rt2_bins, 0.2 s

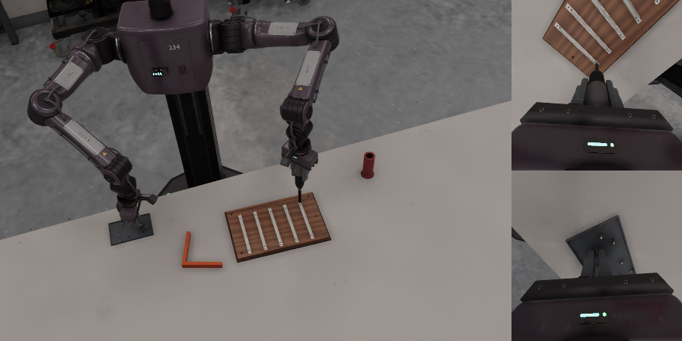R 469 -160 776, 0 -1 -100, 99 -10 0, 7. L 431 410 928, -1 -1 -100, -64 -77 1, 32. Base. Camera 1642 324 2324, -66 -3 -75, 3 100 -7

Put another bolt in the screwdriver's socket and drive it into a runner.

0 129 128 127 128 128 128 236 128 128 128 128 128 128 255 128 128 128
